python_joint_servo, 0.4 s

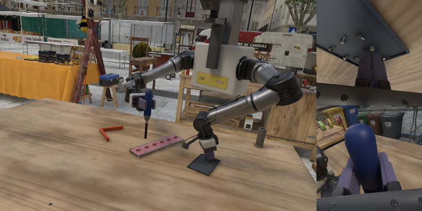R joints 61 27 -71 85 -31 21 -84, 614 36 237, 27 96 1, 96 -27 0, 31. L joints 89 40 -125 108 87 -73 -153, 414 246 20, -24 20 -95, -65 -76 0, 2. Torso joints 293. Base. Camera 1240 689 501, -69 -66 -28, -71 70 9
right.servo_j([1.069, 0.463, -1.233, 1.480, -0.547, 0.372, -1.464])
right.gripper.move(0.031)
left.servo_j([1.561, 0.696, -2.186, 1.882, 1.519, -1.268, -2.663])
left.gripper.move(0.002)
torso.move(0.293)
base.move(0.000, 0.000, 0.000)

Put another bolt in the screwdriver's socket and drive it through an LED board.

right.servo_j([1.070, 0.462, -1.232, 1.479, -0.547, 0.373, -1.464])
right.gripper.move(0.000)
left.gripper.move(0.005)
